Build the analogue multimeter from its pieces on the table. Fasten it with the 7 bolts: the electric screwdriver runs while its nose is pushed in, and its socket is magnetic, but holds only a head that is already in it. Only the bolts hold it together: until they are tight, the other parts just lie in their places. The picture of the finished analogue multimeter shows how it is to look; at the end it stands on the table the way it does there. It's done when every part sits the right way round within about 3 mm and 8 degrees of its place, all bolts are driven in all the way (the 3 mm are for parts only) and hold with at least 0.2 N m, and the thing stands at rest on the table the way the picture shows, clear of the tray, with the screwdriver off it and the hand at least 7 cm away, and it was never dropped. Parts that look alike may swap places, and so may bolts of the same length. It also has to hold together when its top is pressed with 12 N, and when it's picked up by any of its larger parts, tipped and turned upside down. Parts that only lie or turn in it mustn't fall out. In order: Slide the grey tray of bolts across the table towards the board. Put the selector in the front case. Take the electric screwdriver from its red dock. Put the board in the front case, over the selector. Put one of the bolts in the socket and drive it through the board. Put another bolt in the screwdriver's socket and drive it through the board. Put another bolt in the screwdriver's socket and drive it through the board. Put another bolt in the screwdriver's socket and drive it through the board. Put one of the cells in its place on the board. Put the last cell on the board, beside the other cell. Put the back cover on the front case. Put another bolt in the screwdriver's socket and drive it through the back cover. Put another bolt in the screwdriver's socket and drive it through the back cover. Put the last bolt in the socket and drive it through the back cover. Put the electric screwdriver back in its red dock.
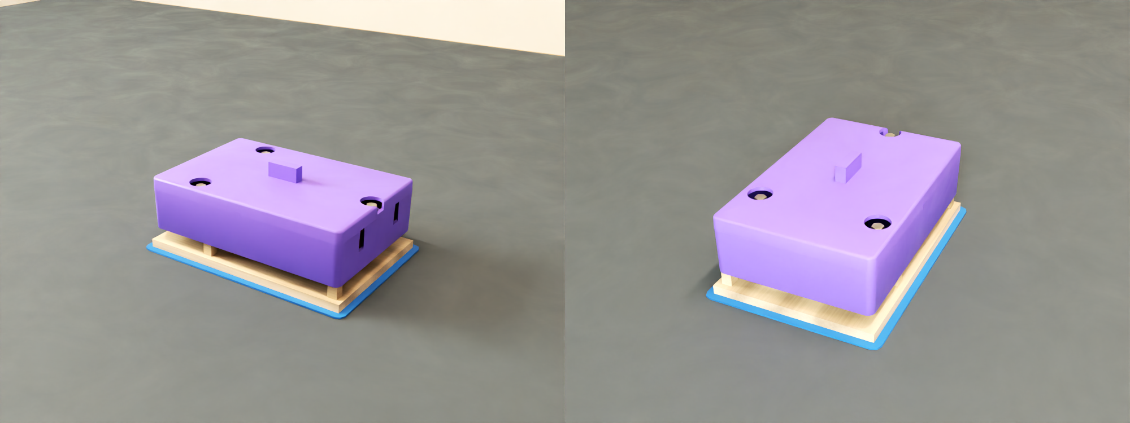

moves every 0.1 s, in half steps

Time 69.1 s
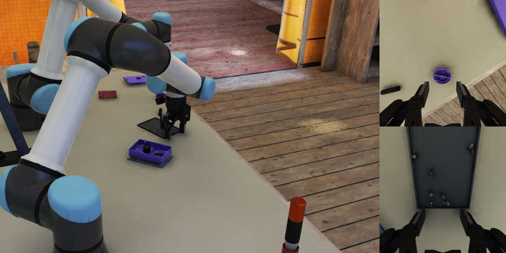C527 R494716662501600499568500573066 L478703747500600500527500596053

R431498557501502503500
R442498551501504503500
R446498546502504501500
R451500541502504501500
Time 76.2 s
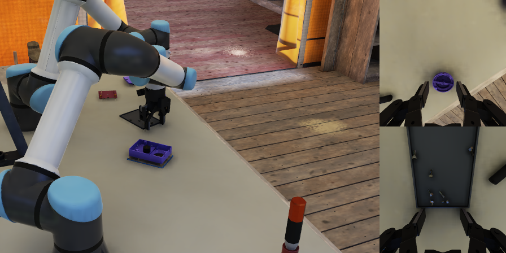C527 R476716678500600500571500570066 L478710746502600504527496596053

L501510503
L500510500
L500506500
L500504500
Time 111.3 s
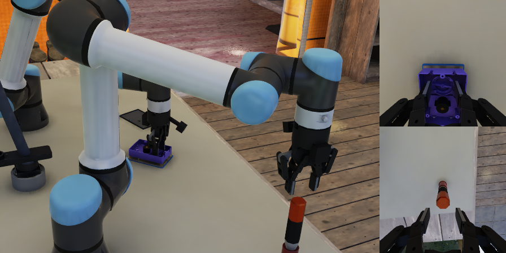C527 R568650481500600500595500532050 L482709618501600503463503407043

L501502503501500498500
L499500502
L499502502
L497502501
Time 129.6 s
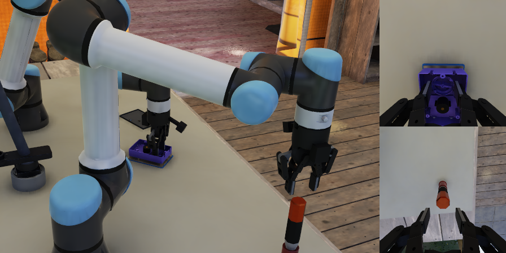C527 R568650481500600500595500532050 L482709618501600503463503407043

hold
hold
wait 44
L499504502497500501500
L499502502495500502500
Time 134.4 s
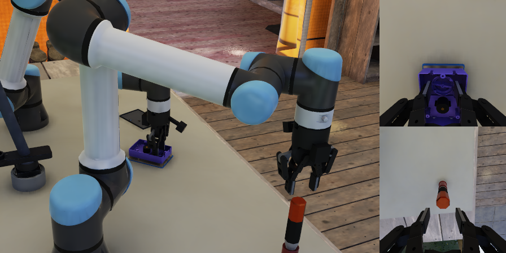C527 R568650481500600500595500532050 L482709618501600502463502407043

L499502502495500502500
L500502500495500502500
hold
L500502500
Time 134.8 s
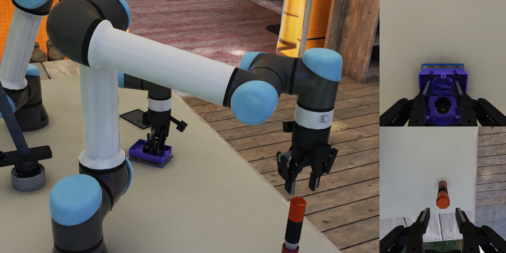C527 R568650481500600500595500532050 L482709618499600498463498407043

hold
L500504500
hold
L500500500
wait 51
L500500500500500500515
L500500500500500500506
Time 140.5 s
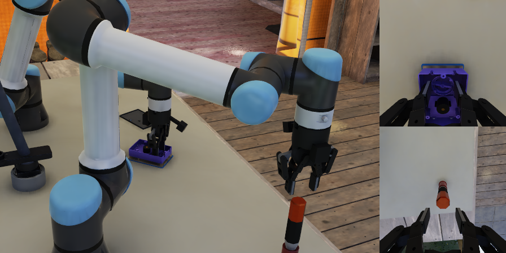C527 R568650481500600500595500532050 L482709618499600498463498407053

hold
L502502501502500501500
hold
hold
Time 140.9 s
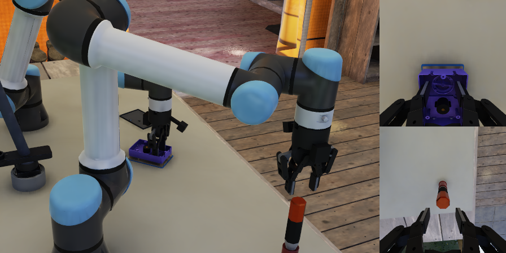C527 R568650481500600500595500532050 L483709618499600498463498407049

L500498500
L500492500
L498484499
L497476501
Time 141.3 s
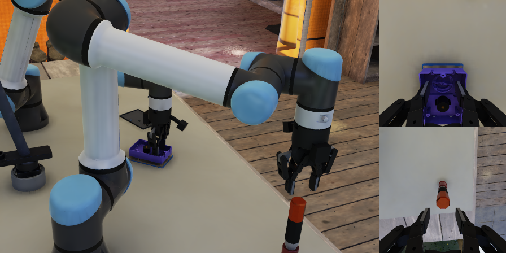C527 R568650481500600500595500532050 L482708618499600498463498407049

L500472500
L500476500
L500484500
hold
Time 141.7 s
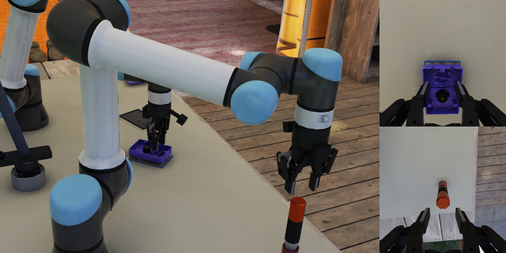C527 R568650481500600500595500532050 L482703618499600498463498407049

L500498500
hold
hold
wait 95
R500504500 L499496502500502500511
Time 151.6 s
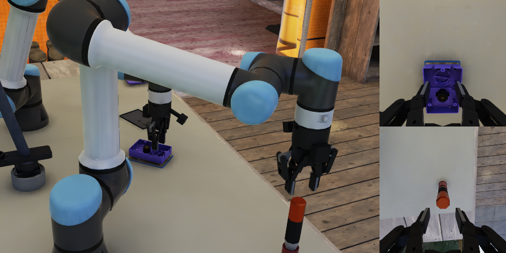C527 R568651481500600500595500532050 L482702618499600498463498407051

R497514501 L496484509500504500500
R497528503 L490472522502508501500
R497538503 L479468547503512499500
R497544503500498500500 L465474572503516499500
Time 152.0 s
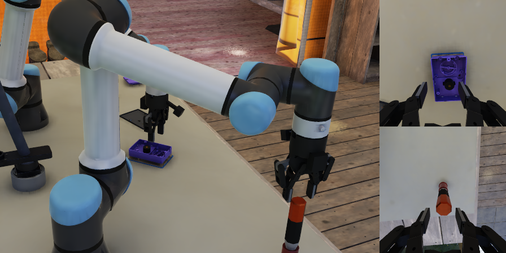C527 R567657482500600500595500532050 L479697625500600500456499410060

R499542502 L456484588504518502500
R501538503 L454494593505520502500
R500532500 L456498594504520502500
R500524500 L456498594504520502500
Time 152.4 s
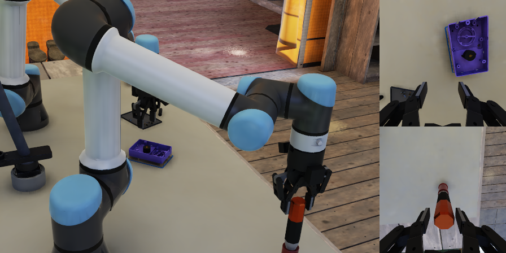C527 R567665482500600500595500533050 L469695645499600501443501418060

R500518500 L458500593505520502500
R502510501 L460502594505520502500
R500506500 L456504592505520502500
R500502500500500500460 L453502591505518502500
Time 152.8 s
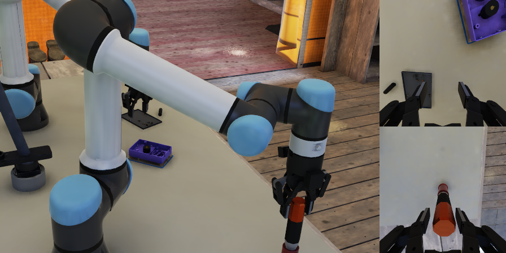C527 R567667482500600500595500533050 L460696665499600504432503427060

R500500500500500500460 L454500593505518502500
R500500500500500500460 L454498593505520504500
R500502500500500500490 L455498590505520504500
R500502500500500500490 L458498589505520502500
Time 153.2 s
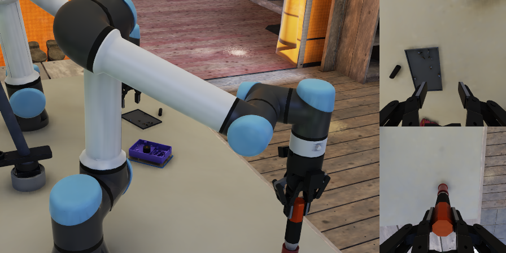C527 R567667482500600501595500533033 L450695685499600507422503438060

R500502500500500500490 L456500592505520502500
L456500594506518505500
L456500594506518505500
L454498593505520504500
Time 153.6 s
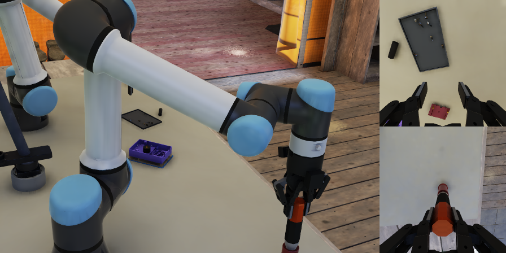C527 R567667482500600501595500533033 L441695705498599510414503450060

L454500593505520504500
L454500593505520502500
L456502594505520502500
L455502596506518505500
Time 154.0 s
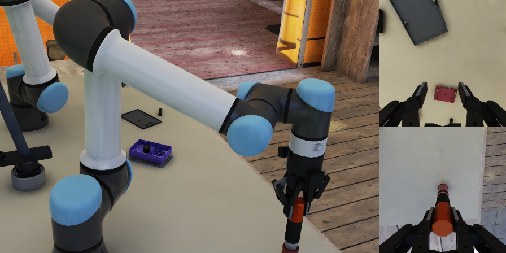C527 R567667482500600501595500533033 L431695725498599512407503464060

L456506594506518505500
L459510591505518504500
L465520578505516504500
L472526558505514504500
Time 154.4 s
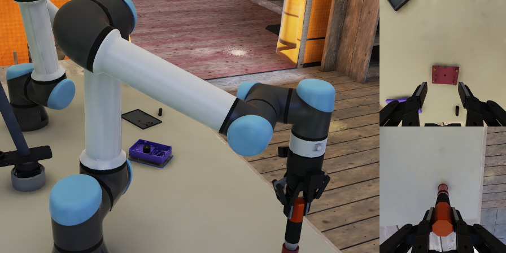C527 R567667482500600501595500533033 L423698743498599515403501476060

L482528536503510503500
L493522515504506502500
L498514505
hold
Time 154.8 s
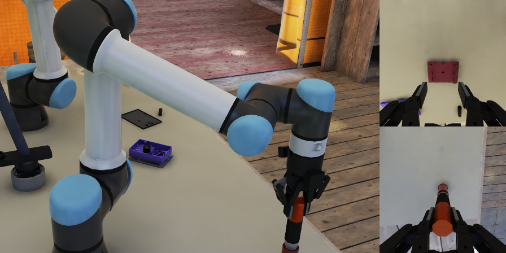C527 R567667482500600501595500533033 L421702746497599517402501480060

hold
hold
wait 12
L500508500
L500518500
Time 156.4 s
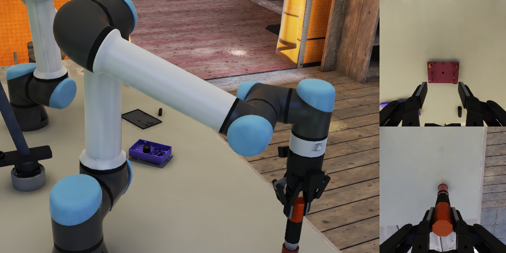C527 R567667482500600501595500533033 L421704746497599517402501480060

L499524502499500502500
L497526501
L498522499
L500518500
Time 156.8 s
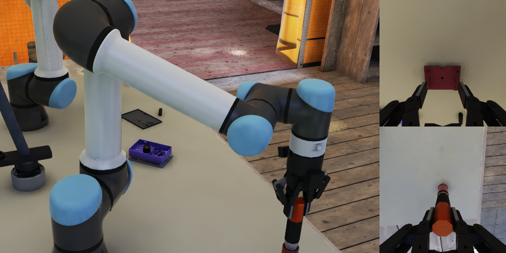C527 R567667482500600501595500533033 L421709746496599516402500480060

L501514503
L499510502
L499508502
L500506500
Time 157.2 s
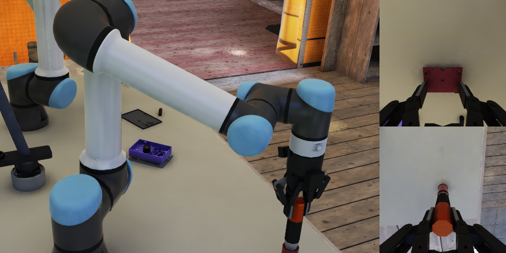C527 R567667482500600501595500533033 L421711746496599516402500480060

hold
hold
L500500500500500500484
hold
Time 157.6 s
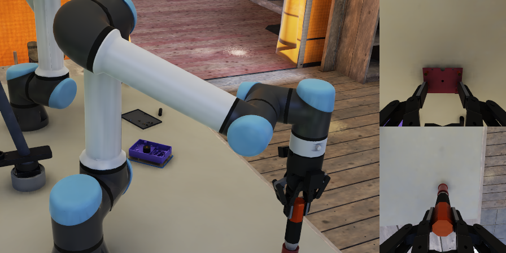C527 R567667482500600501595500533033 L421711746496599517402500480052

hold
hold
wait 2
L500500500500500500490
hold
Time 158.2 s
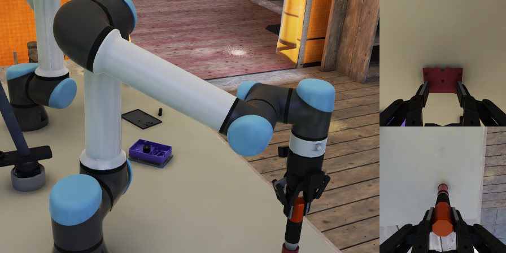C527 R567667482500600501595500533033 L421711746496599516402500480052

hold
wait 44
L500496500
L500484500
L504466491500498500500
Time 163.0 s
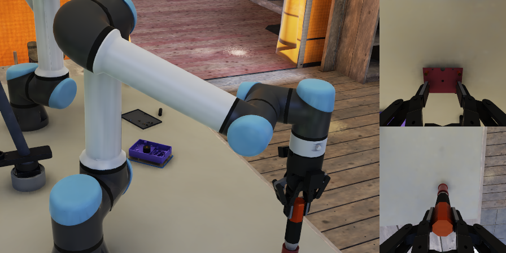C527 R567667482500600501595500533033 L421710746496599517402500480051

L515448467499490497500
L525446443497484497500
L534458425497482497500
L538478414495480498500
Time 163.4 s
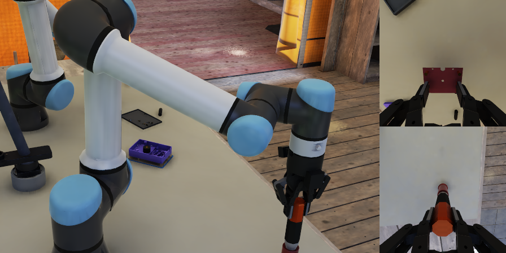C527 R567667482500600500595500533033 L425699735497599516405502470051

L544488408495480496500
L544492408495480496500
L545494409495480496500
L549494406495480496500
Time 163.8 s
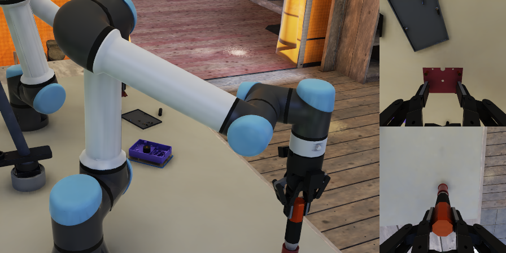C527 R567667482500600501595500533033 L435697715497599513411503456051

L545496404495480496500
L544496401495480496500
L544496406495482498500
L545496404495480498500
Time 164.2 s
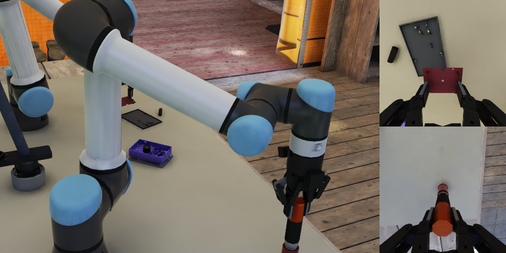C527 R567667482500600501595500533033 L445696694497599511418504443051

L545496404494480495500
L545498404494480495500
L544498406495480498500
L544496406495480498500
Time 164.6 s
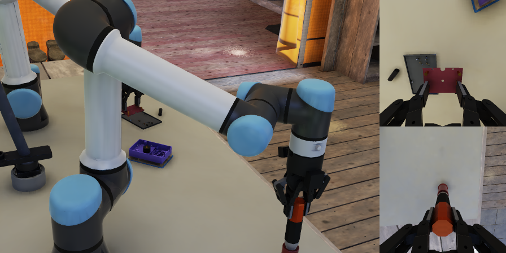C527 R567667482500600501595500533033 L454695673498600508428504431051

L544496406495480496500
L546496407495480496500
L547496405495480498500
L546496407495480498500
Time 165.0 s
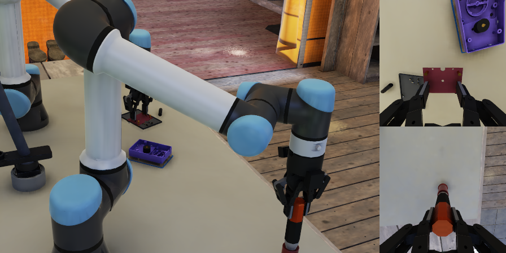C527 R567667482500600501595500533033 L464694653498600506439503420051

L545494404495480498500
L545494404495480498500
L546500402495480498500
L544508408495482498500
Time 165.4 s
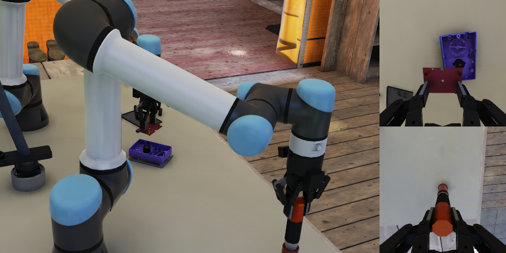C527 R567667482500600501595500533033 L473693632499600503452502412051

L537518422495484498500
L528524442496486498500
L517528468496490498500
L507524485
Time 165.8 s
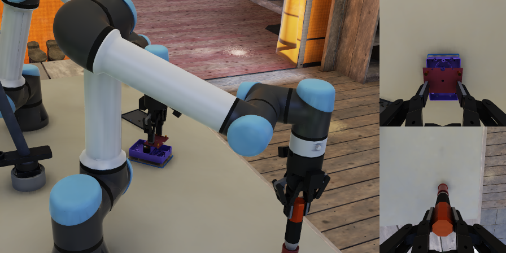C527 R567667482500600501595500533033 L479697619499600501462500408051

L502514496498498499500
hold
hold
hold
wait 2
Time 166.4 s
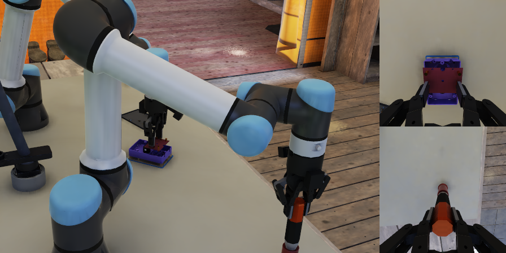C527 R567667482500600501595499533033 L480699619500600500462500407051

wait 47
L501504498
L503512499
L505518498
L507518499500498500500
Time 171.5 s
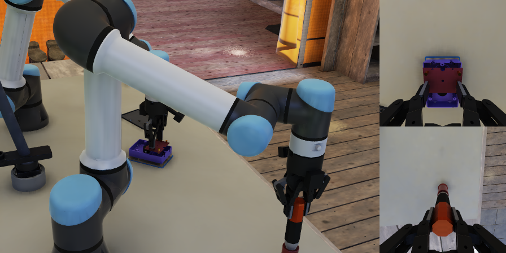C527 R567667482500600501595500533033 L480701618499600500462500407051

L507514499
L504512500
L502508501
L500506500
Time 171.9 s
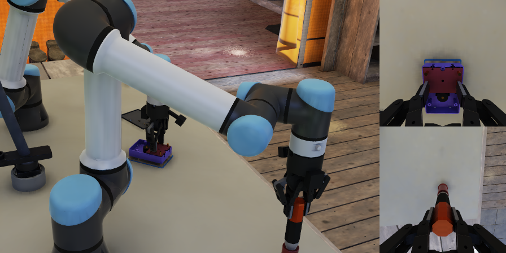C527 R567667482500600501595500533033 L481704618499600500463500407051

L500504500
hold
L500502500
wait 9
L498502499
hold
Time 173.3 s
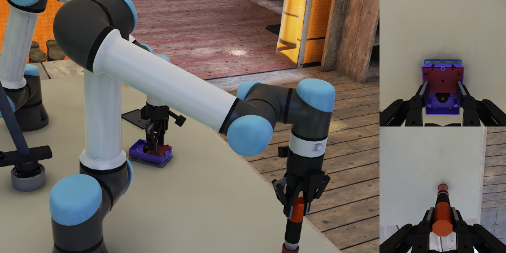C527 R567667482500600501595500533033 L481704618500600500463500407051

L499502497
hold
L501500498
hold
L503500499
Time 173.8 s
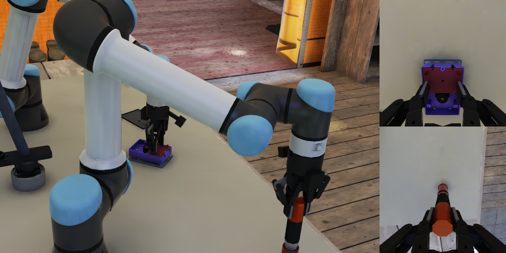C527 R567667482500600501595500533033 L481704618499600500463500407051

L502500501
hold
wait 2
L500500500
L500498500
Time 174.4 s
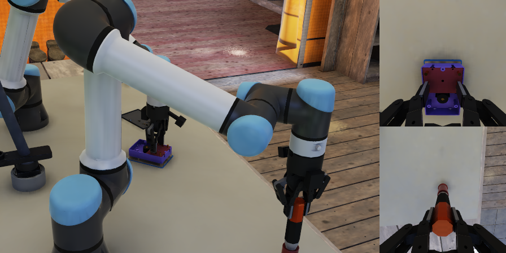C527 R567667482500600501595500533033 L481705618499600500463500407051

hold
L498500499
hold
hold
hold
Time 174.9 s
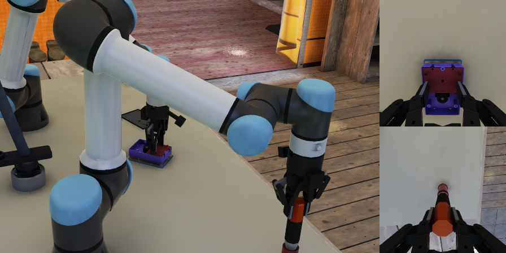C527 R567667482500600501595500533033 L481704618499600500463500407051

L500500500
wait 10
L500502500
L500506500
L502506501
L500506500
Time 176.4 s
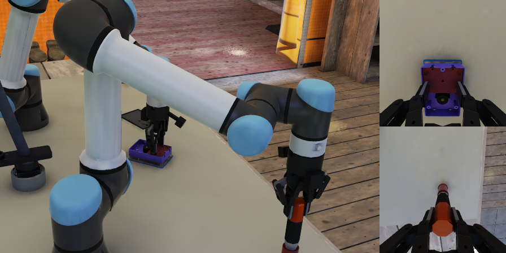C527 R567667482500600501595500533033 L481705618499600500463500407051

L500504500
L500504500
L502504501
L500506500
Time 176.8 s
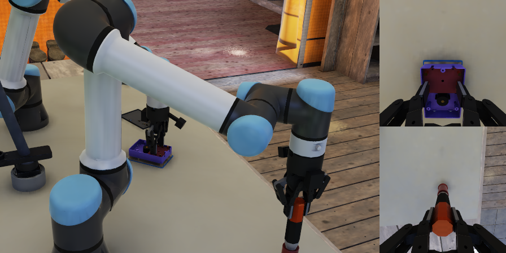C527 R567667482500600501595500533033 L481706618499600500463500407051

L500506500
L501506498
hold
L502504501
